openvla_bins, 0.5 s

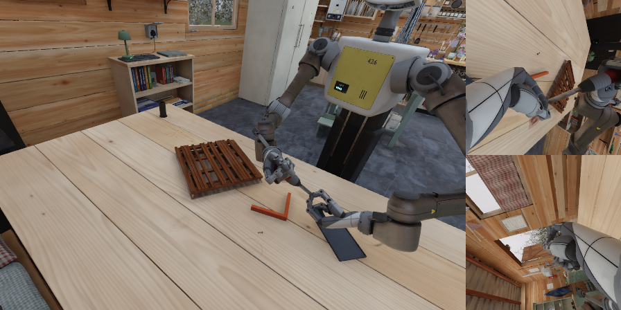R 156 10 518, 50 -22 -84, -48 74 -48, 0, tips 25 84 119, 26 83 97, 6 37 63, -12 33 60. L 256 129 681, -42 -67 62, 67 -68 -29, 0, tips 19 -45 122, 20 -56 123, 7 -48 68, -11 -47 60. Base. Camera 605, 9 -82 -57

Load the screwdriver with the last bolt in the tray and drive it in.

128 128 128 128 128 128 1 128 128 128 128 128 128 128 128 128 128 128 128 128 127 128 136 132 134 1 128 128 127 128 128 128 128 128 128 128 128 128 128 128 128
